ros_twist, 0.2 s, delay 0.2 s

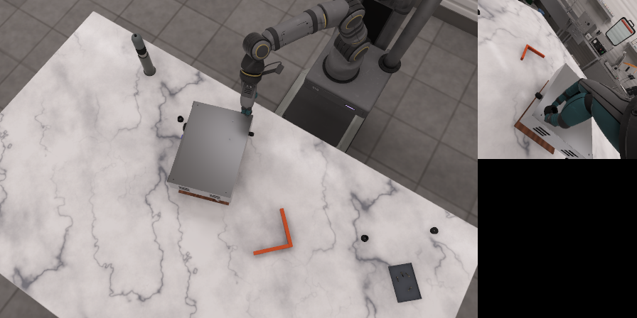R 526 -156 968, -1 0 -100, 97 26 0, 9, tips 13 24 105, 13 52 106, 6 38 54. Base. Camera 993 103 2072, -27 -17 -95, -54 84 0

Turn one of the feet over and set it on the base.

twist: {linear: {x: 0.000, y: -0.002, z: 0.001}, angular: {x: 0.00, y: 0.00, z: 0.00}}
gripper: {position: 0.000}
thumb: {thumb_x: 0.000, thumb_y: 0.000, thumb_z: 0.000}
index: {index_x: 0.000, index_y: 0.000, index_z: 0.000}
middle: {middle_x: 0.000, middle_y: 0.000, middle_z: 0.000}
cmd_vel: {linear: {x: 0.000, y: 0.000}, angular: {z: 0.00}}
